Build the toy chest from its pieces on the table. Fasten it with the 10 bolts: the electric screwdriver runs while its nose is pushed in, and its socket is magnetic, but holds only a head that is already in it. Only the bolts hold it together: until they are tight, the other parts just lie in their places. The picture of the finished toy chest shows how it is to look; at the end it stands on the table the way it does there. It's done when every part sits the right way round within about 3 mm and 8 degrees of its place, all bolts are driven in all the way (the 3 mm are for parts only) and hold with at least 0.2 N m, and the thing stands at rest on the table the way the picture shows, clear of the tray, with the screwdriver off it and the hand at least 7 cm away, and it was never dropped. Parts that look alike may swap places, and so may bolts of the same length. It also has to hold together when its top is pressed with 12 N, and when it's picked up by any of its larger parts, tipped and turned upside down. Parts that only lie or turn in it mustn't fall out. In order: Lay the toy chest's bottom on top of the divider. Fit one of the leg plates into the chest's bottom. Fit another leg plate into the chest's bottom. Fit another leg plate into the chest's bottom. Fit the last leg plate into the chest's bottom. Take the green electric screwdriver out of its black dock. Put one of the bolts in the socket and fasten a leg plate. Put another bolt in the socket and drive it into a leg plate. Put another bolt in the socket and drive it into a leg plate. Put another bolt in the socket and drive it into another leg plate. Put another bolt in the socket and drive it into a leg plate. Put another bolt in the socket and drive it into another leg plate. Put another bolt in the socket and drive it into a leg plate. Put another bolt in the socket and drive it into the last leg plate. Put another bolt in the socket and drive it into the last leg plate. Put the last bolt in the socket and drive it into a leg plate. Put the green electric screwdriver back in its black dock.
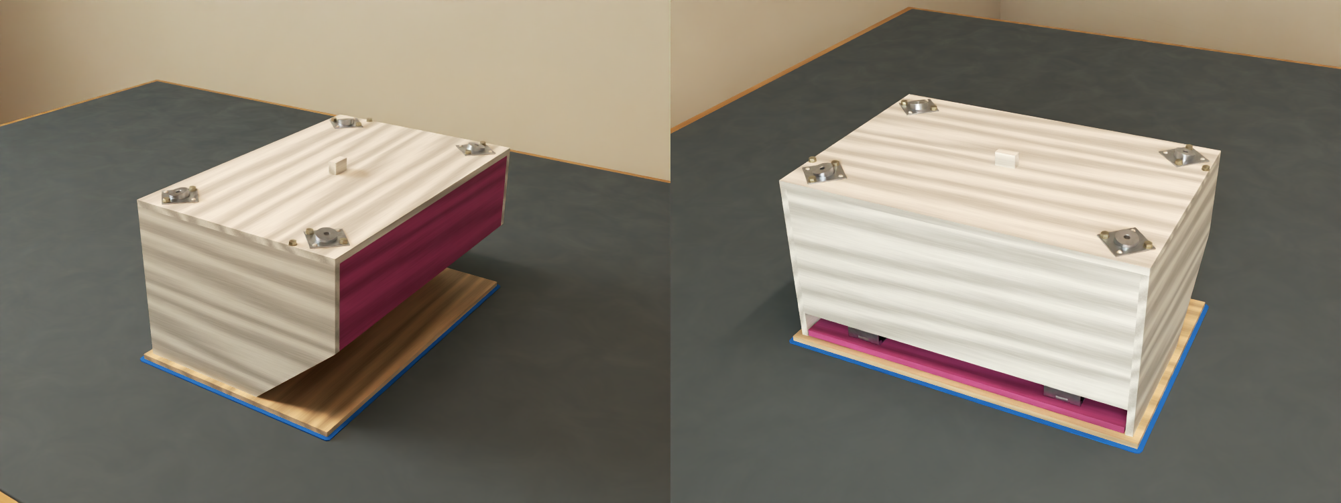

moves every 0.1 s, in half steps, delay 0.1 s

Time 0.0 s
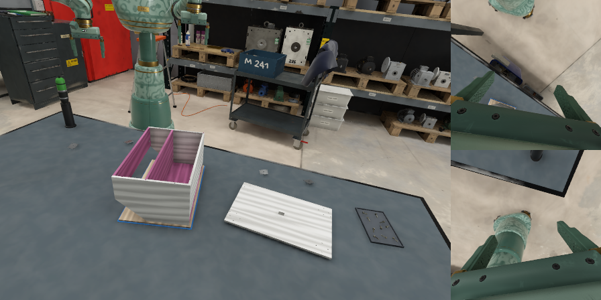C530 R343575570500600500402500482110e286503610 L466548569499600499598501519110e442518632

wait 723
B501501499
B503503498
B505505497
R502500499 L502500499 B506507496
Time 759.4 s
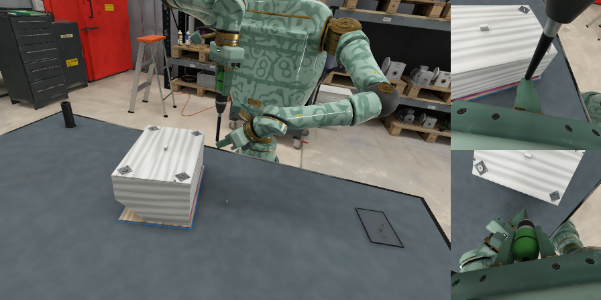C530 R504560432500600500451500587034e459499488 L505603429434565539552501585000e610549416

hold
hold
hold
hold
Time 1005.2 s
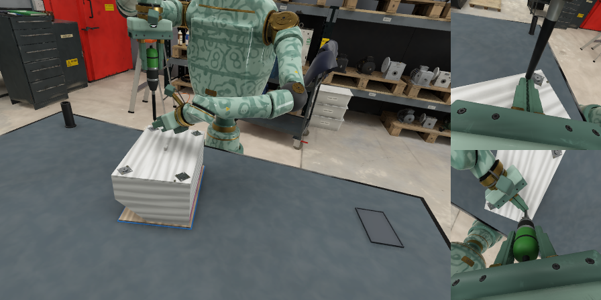C530 R451550442500600501416500446035e419512504 L451595441426551545552500585002e559561443

R501500502500494500500
R501500502500492500500
R501500502498492501500
R501500502498492501500
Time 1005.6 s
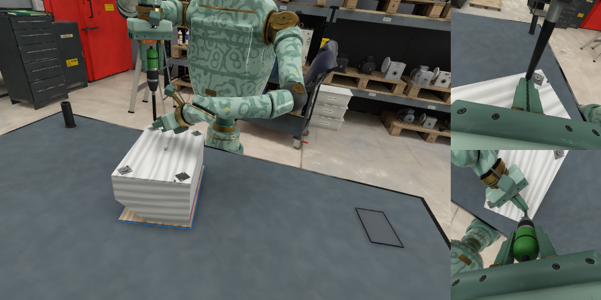C530 R451551442500600500419500442035e419513504 L451596441427551545552500585002e559561443

R501500502500492500500
R500498500500490500500
R500498500500490500500
R501498502500492500500
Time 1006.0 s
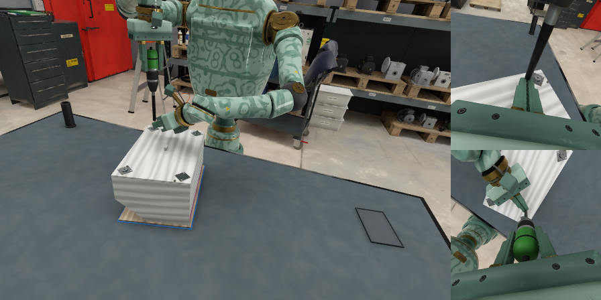C530 R450551442499600501423500436035e419514503 L451595441426551545552500585002e559561443

R501498502500494500500
R501498502500496500500
hold
hold
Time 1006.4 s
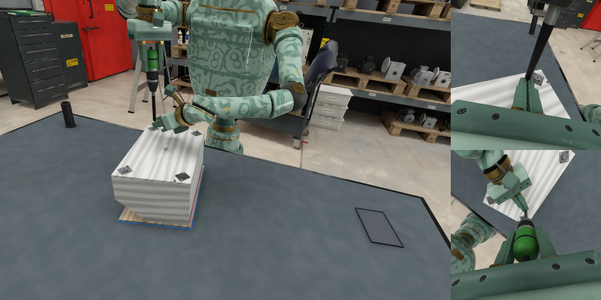C530 R450551442499600501425500434035e419514503 L451595441426551545552500585002e559561443

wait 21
L501498502500500500518
hold
hold
hold
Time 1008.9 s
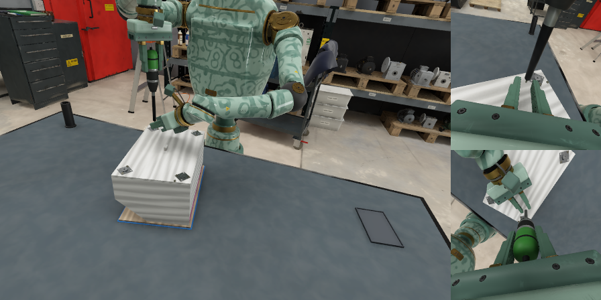C530 R450551442499600501425500434035e419514503 L451595441426551545552500585020e559560443

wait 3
R501490502 L506500498
R501482502 L514500491
R497480509 L518494490
R488486522 L514488491
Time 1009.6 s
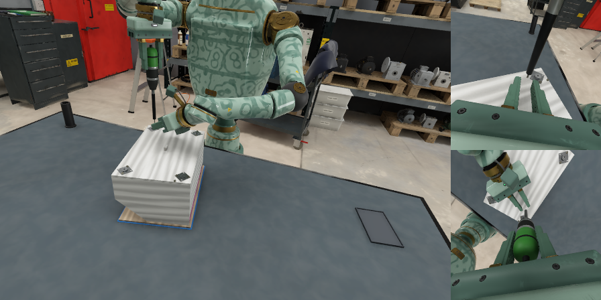C530 R450549443499600501425500434035e418512504 L454595439426551545552500585020e561560443

R474502539 L509470495
R463520555 L504446499
R464536555 L501430502
R476544539 L501424502
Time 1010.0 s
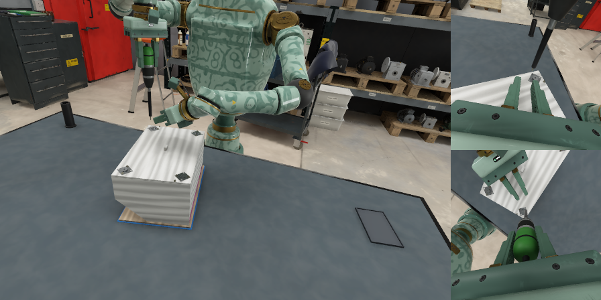C530 R443553452499600500425500434035e407515511 L455585439426551544552501585020e563556440

R487538521500500500500e480538517 L502440501
R497524509 L502464499
R499512504 L500482500
R501506502 L501490502
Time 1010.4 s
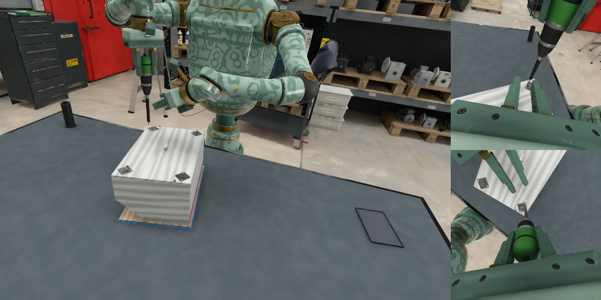C530 R442559455499600500425500434035e404521513 L455576439426551545552500585020e564551438

R500502500 L501492502
hold
R501498502
R501498502 L501498502
hold
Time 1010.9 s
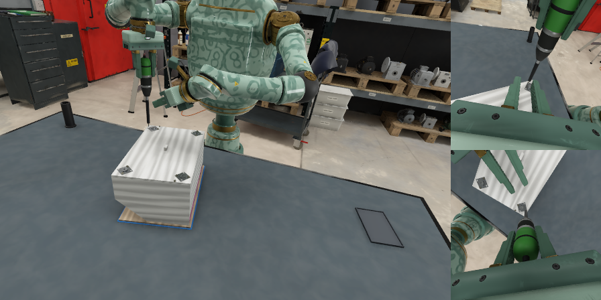C530 R442560455499600500425500434035e404522513 L455575439426551545552500585020e564551438

hold
R502498501 L500498500
hold
hold
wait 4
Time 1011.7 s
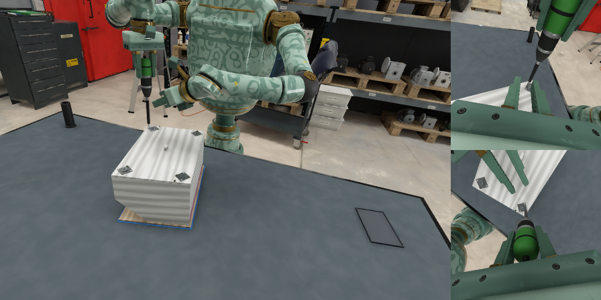C530 R442560455499600500425500434035e404522513 L455575439426551545552500585020e563551438

hold
hold
hold
hold
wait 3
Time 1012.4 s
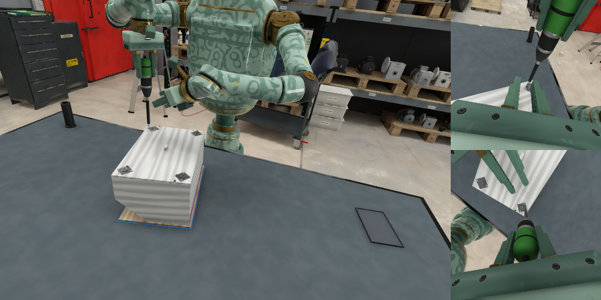C530 R442560455499600500425500434035e404522513 L455575439426551545552500585020e563551438

hold
hold
hold
hold
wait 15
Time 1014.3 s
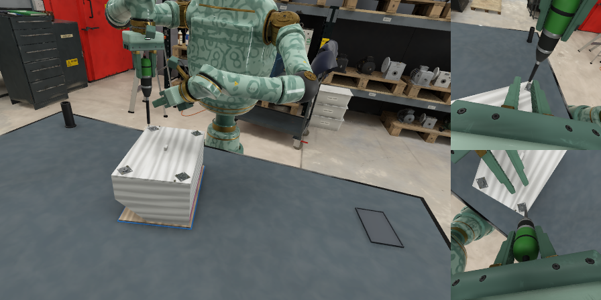C530 R442560455499600500425500434035e404522513 L455575439426551545552500585020e563551438

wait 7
R501500502
R501502502
R501502502
R501502502
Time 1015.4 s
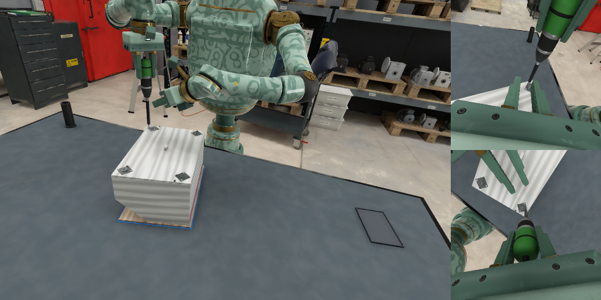C530 R442561455499600500425500434035e404522513 L455575439426551545552500585020e563551438

hold
R501500502
R501500502
R501500502
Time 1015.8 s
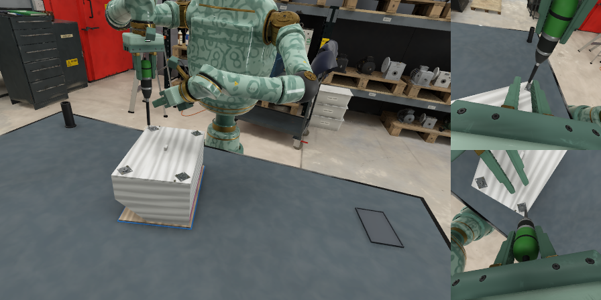C530 R442562455499600500425500434035e404523513 L455575439426551545552500585020e563551438

R501500502
hold
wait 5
R502500501
R502506501
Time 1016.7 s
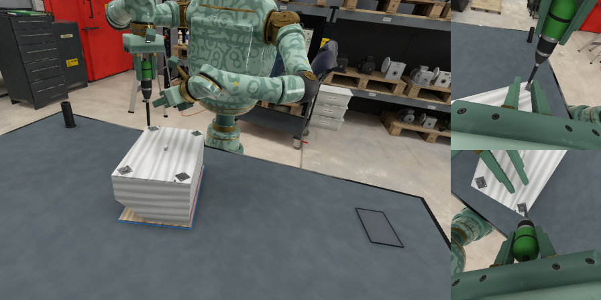C530 R442562455499600500425500434035e404524514 L455575439426551545552500585020e563551438

R501510502
R500510500
R501510502
R501512502
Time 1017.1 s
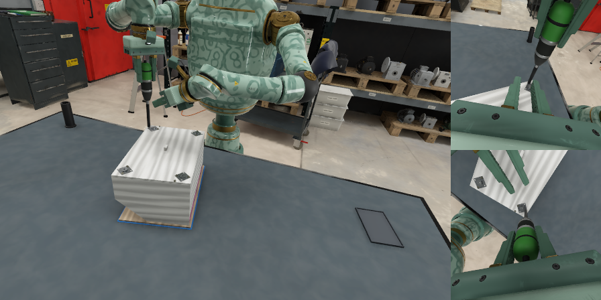C530 R442564455499600500425499434035e404525514 L455575439426551545552500585020e563551438

hold
R500508500
hold
hold
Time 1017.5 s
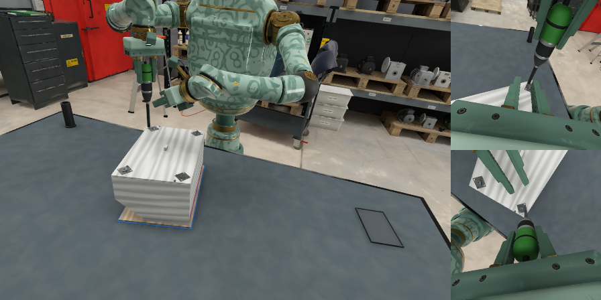C530 R442564455499600500425499434035e404525514 L455575439426551545552500585020e563551438

hold
hold
R500508500
hold
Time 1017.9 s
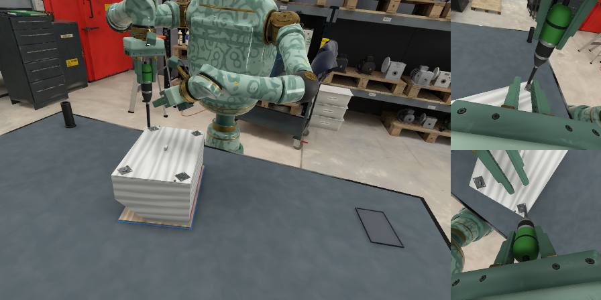C530 R442565455499600500425499434035e404525514 L455575439426551545552500585020e563551438

hold
hold
R501508502
hold
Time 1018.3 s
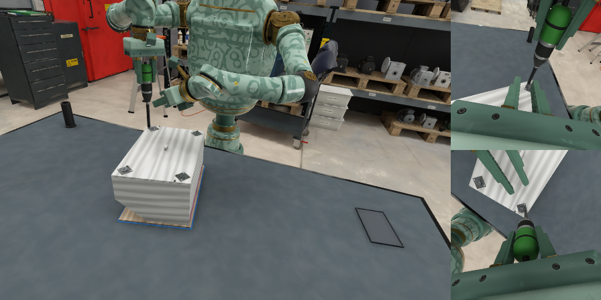C530 R442565455499600500425499434035e404525514 L455575439426551545552500585020e563551438

hold
hold
R500508500
hold
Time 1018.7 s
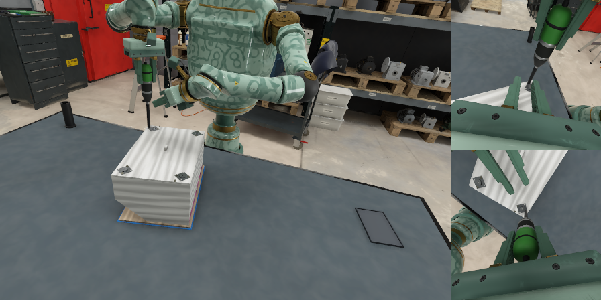C530 R442565455499600500425499434035e404525514 L455575439426551545552500585020e563551438

hold
hold
hold
R501508502
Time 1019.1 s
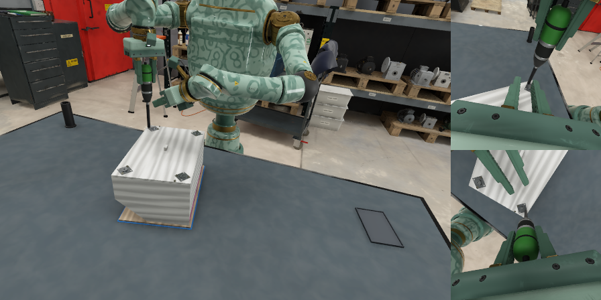C530 R442565455499600500425499434035e404525514 L455575439426551545552500585020e563551438

hold
R500508500
R500508500
hold
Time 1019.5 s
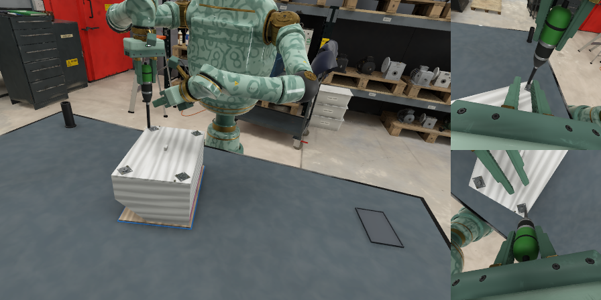C530 R442565455499600500425499434035e404525514 L455575439426551545552500585020e563551438

hold
hold
R500508500
hold
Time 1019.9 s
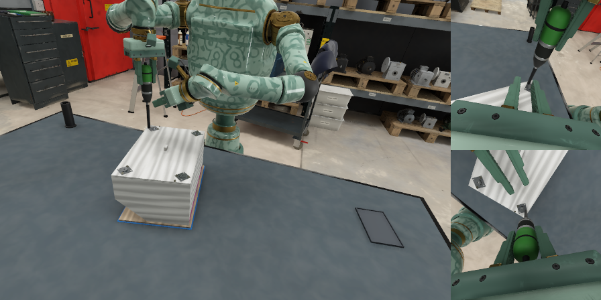C530 R442565455499600500425499434035e404526514 L455575439426551545552500585020e563551438

hold
R501508502
hold
hold
